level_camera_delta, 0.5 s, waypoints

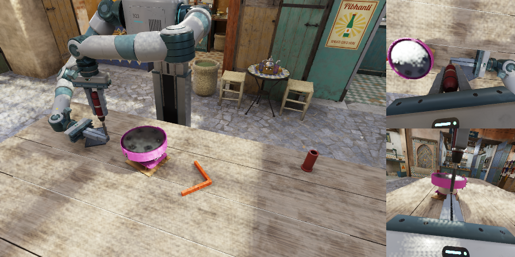R -384 615 755, 94 10 -32, -33 1 -95, 3. L -373 473 753, 0 100 0, -100 -1 8, 30. Base. Camera 698, 1 59 81, 100 -2 0

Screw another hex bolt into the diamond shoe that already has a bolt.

R500500500500500500503 L501509499500519500489 B500500500
